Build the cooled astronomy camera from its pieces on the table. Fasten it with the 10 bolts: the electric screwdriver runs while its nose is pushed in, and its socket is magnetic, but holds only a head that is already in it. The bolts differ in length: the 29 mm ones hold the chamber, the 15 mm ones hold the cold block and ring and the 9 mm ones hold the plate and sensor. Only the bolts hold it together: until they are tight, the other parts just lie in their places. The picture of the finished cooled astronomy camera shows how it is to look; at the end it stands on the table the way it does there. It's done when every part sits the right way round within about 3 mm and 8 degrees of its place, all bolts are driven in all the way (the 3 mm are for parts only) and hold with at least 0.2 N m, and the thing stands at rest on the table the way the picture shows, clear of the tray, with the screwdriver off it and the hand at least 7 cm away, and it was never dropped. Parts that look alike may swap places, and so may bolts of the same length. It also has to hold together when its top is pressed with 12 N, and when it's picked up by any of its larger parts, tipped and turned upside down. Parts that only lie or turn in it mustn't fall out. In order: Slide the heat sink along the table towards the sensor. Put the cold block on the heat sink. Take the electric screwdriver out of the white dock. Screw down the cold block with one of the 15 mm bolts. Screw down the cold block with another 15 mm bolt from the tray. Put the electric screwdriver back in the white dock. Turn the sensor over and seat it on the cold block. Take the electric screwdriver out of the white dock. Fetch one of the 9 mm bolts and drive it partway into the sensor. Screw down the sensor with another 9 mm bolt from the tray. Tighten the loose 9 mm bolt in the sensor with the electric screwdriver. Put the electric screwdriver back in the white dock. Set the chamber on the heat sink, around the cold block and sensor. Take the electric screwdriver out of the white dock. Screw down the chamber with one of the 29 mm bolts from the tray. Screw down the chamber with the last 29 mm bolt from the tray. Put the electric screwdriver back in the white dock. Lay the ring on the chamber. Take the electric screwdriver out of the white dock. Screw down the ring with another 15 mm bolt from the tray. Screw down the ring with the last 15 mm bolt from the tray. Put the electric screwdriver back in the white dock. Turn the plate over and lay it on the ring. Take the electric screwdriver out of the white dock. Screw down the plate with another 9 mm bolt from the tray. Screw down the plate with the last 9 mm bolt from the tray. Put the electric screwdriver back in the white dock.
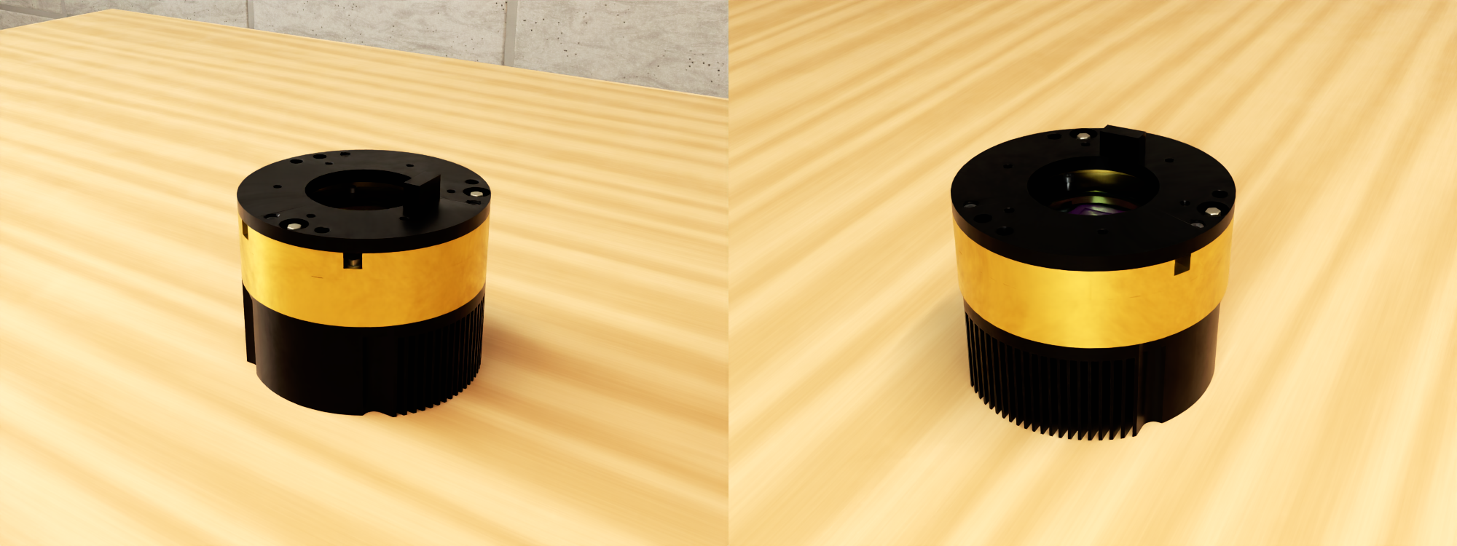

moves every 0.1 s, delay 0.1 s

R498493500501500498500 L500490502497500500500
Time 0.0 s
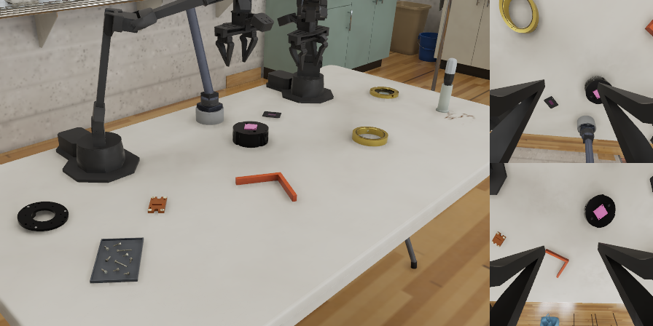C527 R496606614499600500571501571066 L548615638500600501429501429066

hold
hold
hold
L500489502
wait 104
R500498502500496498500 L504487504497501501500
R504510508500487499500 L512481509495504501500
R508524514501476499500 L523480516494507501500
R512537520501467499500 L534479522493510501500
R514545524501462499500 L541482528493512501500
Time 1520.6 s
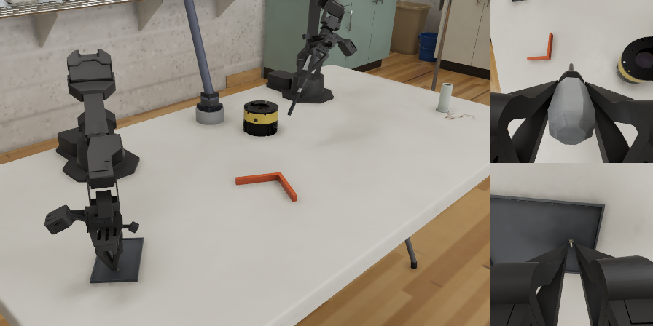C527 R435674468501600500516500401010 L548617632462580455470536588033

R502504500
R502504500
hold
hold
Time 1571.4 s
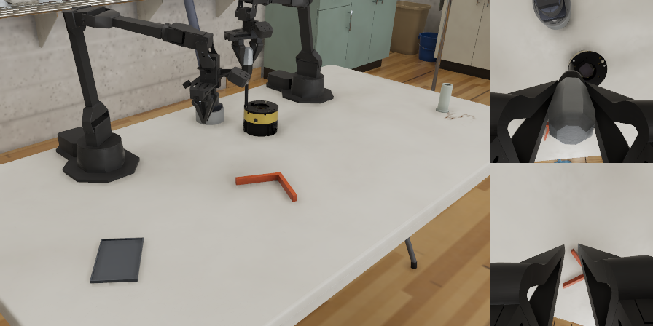C527 R477633571500600502530498595017 L501620659498600497586503552033

hold
hold
hold
hold
hold
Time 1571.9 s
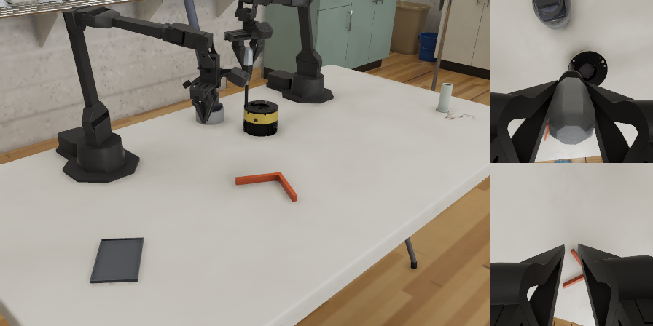C527 R477633571500600502530498595017 L501621660498600497586503552033

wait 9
L502478504
L502480504
L502482504
L502483504
L502484504
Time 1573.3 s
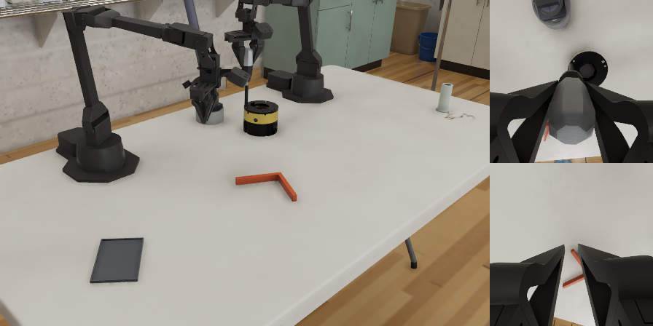C527 R477633571500600502530498595017 L501621659498600497586503552033

L502486504
L501487503
L501488503
L501489503
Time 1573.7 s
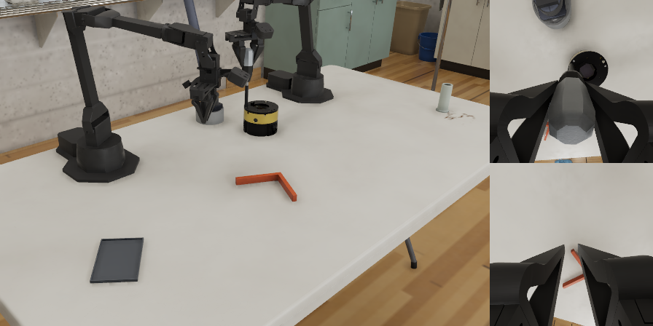C527 R477633571500600502530498595017 L502621660497600496585505552033

L501489503
L501490503
hold
hold
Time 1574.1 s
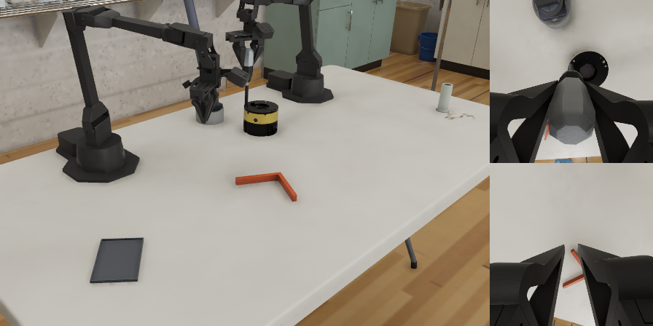C527 R477633571500600502530498595017 L502622660497600495585505552033

L500491502
hold
L500491502
L500491502
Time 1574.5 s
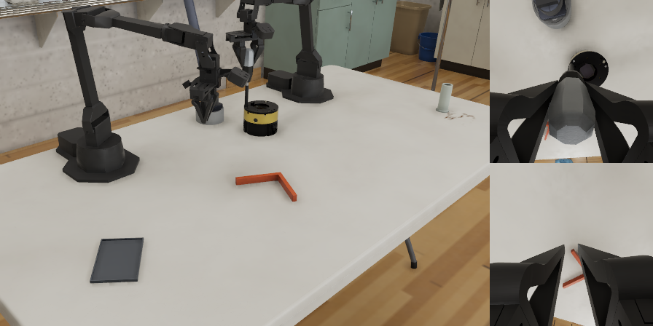C527 R477633571500600502530498595017 L502622660497600495585506552033

L500492502
hold
hold
L500492502
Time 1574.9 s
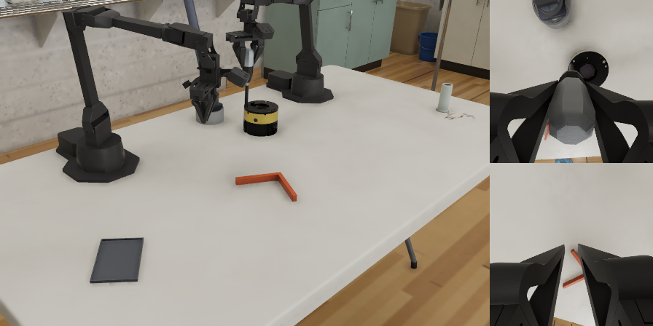C527 R477633571500600502530498595017 L502622660496600495585506552033

hold
hold
L500492502
hold
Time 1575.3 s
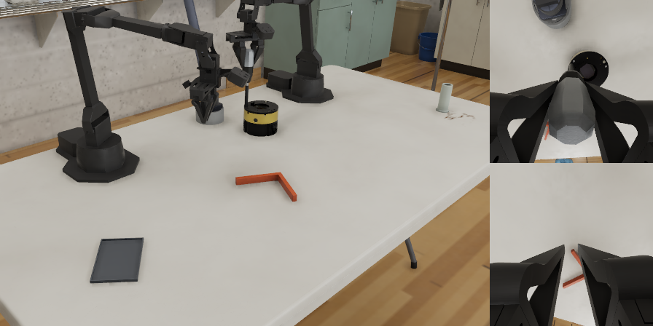C527 R477633571500600502530498595017 L502622660496600495585506552033

L500492502
hold
L500492502
hold
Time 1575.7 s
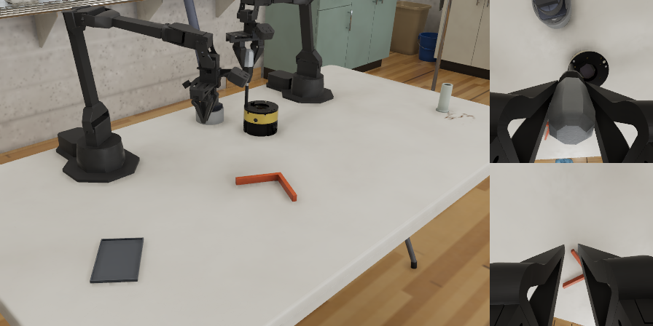C527 R477633571500600502530498595017 L502622660496600495585506552033

L500493502
hold
hold
hold
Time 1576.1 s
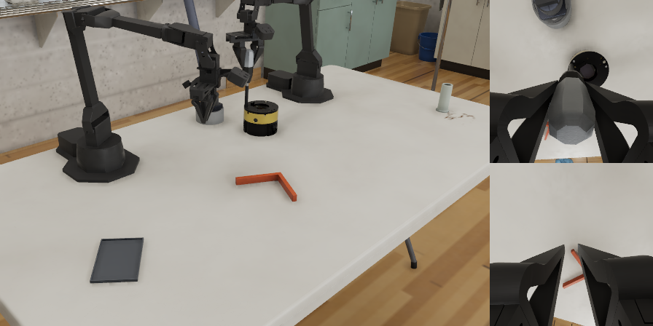C527 R477633571500600502530498595017 L502622660496600495585506552033

hold
hold
hold
L500493502
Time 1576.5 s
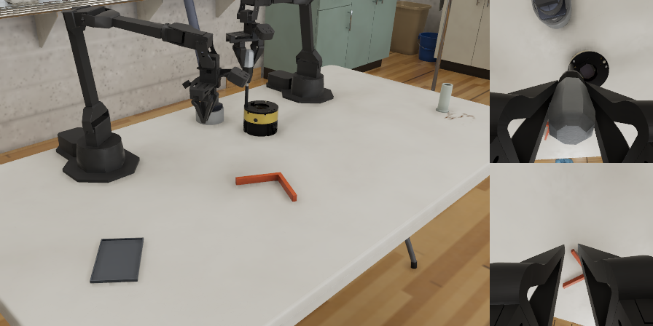C527 R477633571500600502530498595017 L502622660496600495585506552033

hold
hold
hold
hold
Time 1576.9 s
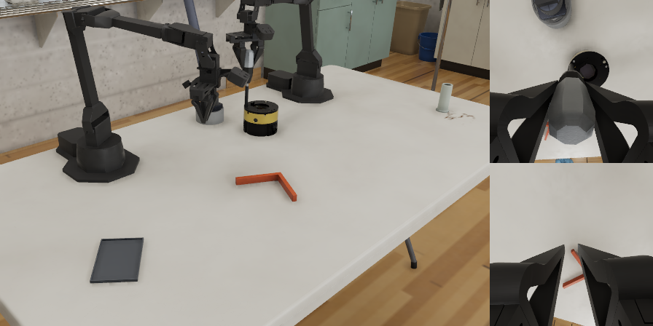C527 R477633571500600502530498595017 L502623660496600495585506552033

L500493501
hold
hold
hold
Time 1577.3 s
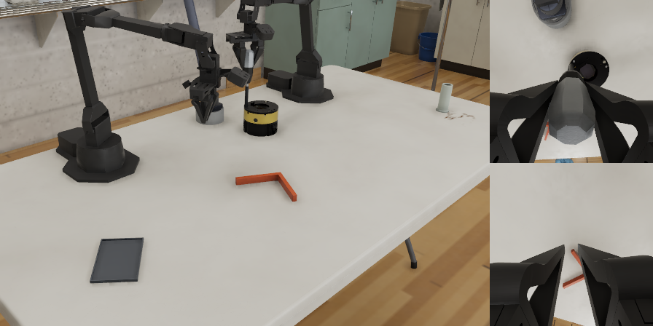C527 R477633571500600502530498595017 L502623660496600495585506552033

hold
L500494501
hold
hold
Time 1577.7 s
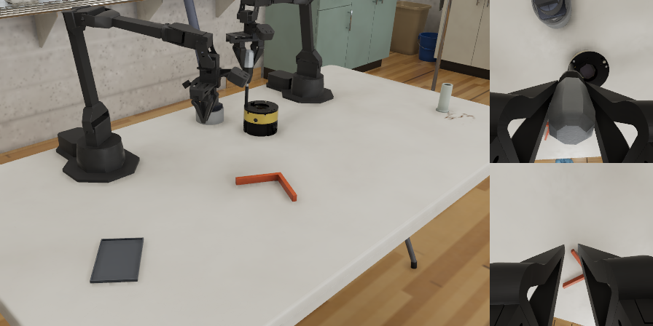C527 R477633571500600502530498595017 L502623660496600495585506552033

L500494501
hold
L500494501
hold
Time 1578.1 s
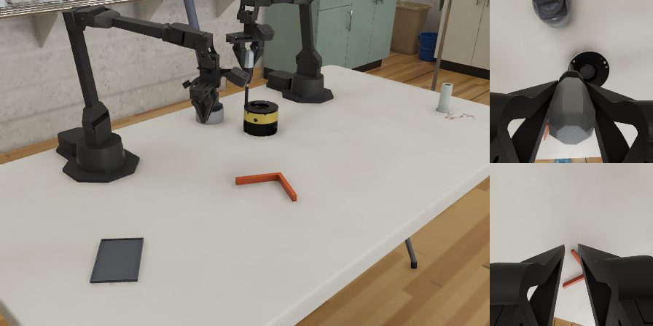C527 R477633571500600502530498595017 L502623660496600495585506552033

L500494501
hold
hold
hold
hold
hold
hold
hold
hold
L500493501
hold
hold
hold
hold
L500494501
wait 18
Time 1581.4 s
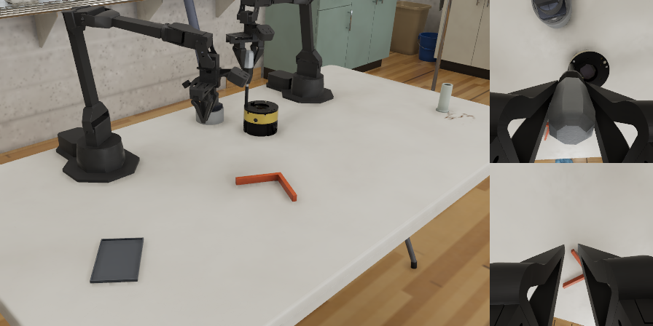C527 R477633571500600502530498595017 L502623660496600494585506552033

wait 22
L499492501
L499487501
L499481501498500501500
L500474500498499501500
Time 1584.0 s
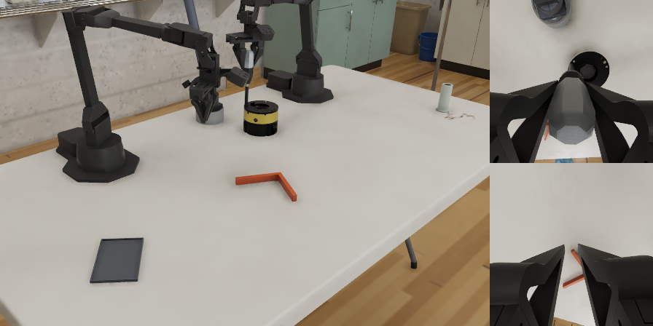C527 R477633571500600502530498595017 L502623660496600494585506552033

L502470498498498502500
L507468495498495502500
L516470489498491502500
L529474481498484502500
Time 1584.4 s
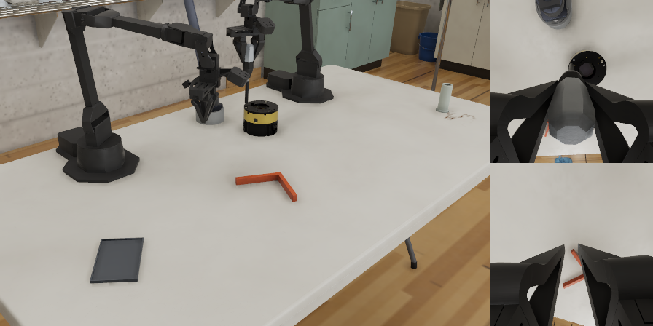C527 R477633571500600502530498595017 L502617660496600494585506553033

L540479473498478502500
L551484467498472503500
L558488464498469503500
L562490465498467503500
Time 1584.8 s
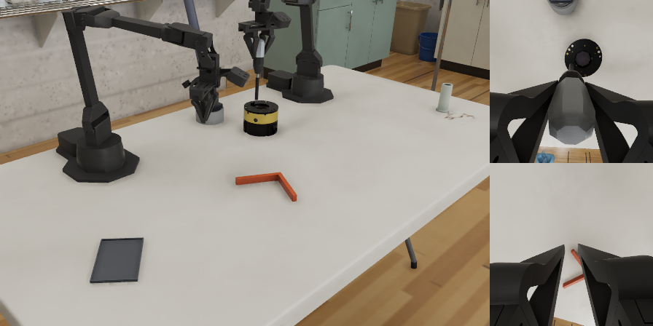C527 R477633571500600502530498595017 L512613654496600493572507569033

L564490468498466503500
L564488473498467503500
L564487477497469502500
L565487480497469502500
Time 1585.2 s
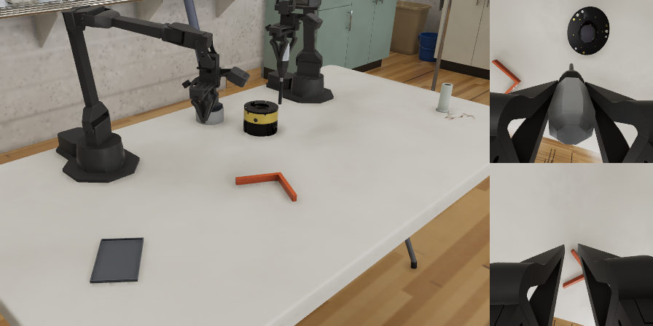C527 R477633571500600502530498595017 L532612644497600492543508590033

L567488482497468502500
L569489485497467502500
L571489489497467502500
L572489493497467502500
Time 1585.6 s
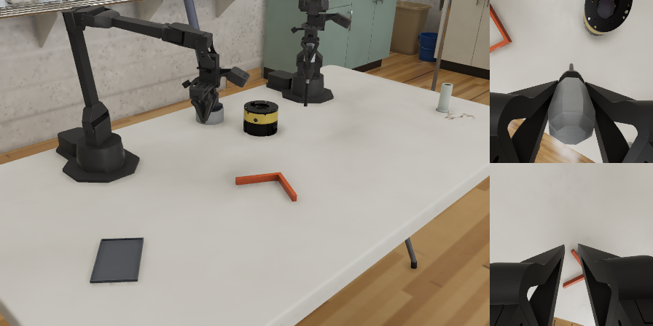C527 R477633571500600502530498595017 L552611638498600491510509599033

L573488496497467502500
L571488500497468502500
L569488503497469502500
L569489507497469501500
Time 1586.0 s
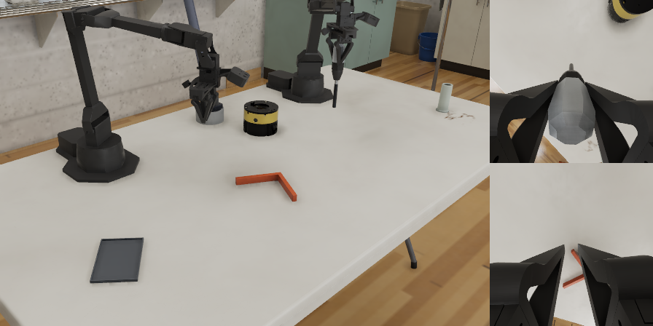C527 R477633571500600502530498595017 L574610636500600490474509596033

L569489510497469501500
L569490513496468501500
L569491516496468501500
L569492519496468501500
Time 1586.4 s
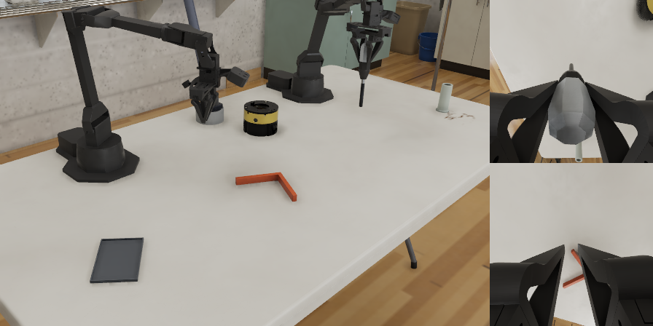C527 R477632571500600502530498595017 L595610638502599490443509582033

L567492521496468501500
L565490523496469500500
L563488525495470500500
L563488530496470500500
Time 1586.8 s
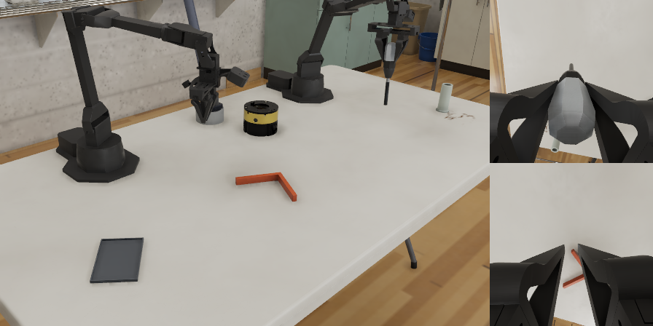C527 R477632571500600502530498595017 L615610645503599490418509557033

L563488535496470500500
L562488538496469500500
L561488540496469500500
L559489542496468500500
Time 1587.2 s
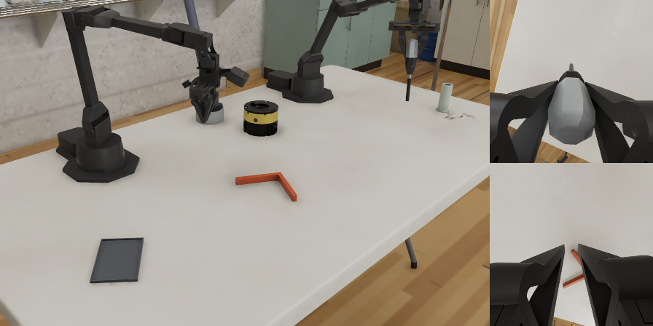C527 R477632571501600502530498595017 L634610654506599490404508528033

L556490543496469499500
L552490544496470499500
L548490545496471499500
L547490548496471499500
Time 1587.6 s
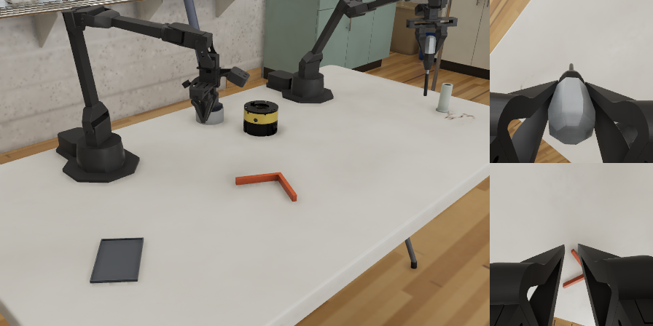C527 R477632571501600502530498595017 L652610667508599490400507494033

L546490551496470499500
L546490553496469498500
L544489555496469498500
L540488556496469498500
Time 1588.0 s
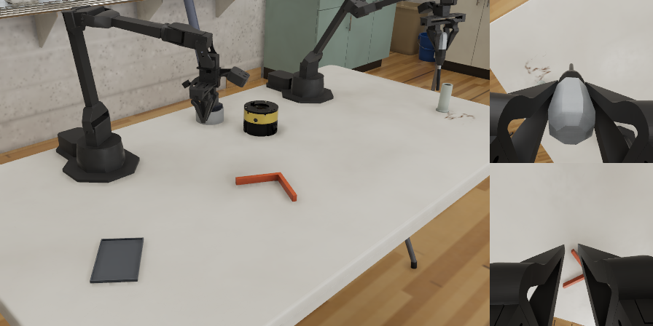C527 R477632571501600502530498595017 L666610682510599491407506463033

L536488557497470499500
L532490558497471499500
L528491558497472498500
L525491557497474498500
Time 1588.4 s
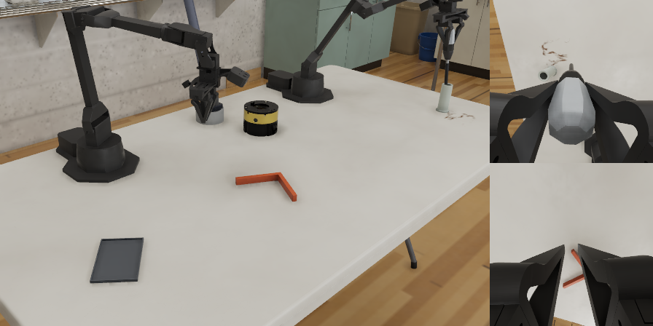C527 R477632571501600502530498595017 L678609699512599492425504434033

L521490552497477497500
L516489541498482497500
L511489529498487497500
L507489516
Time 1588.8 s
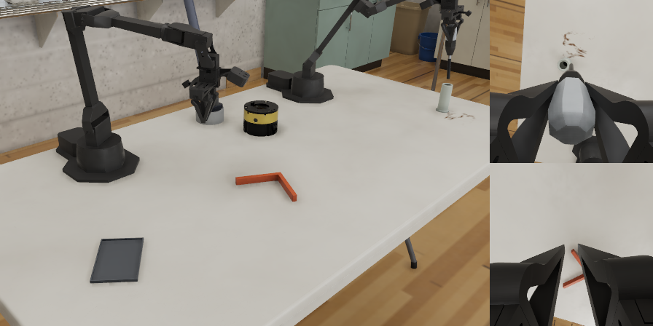C527 R477632571501600502530498595017 L685610715513599494444503417033

hold
hold
hold
hold
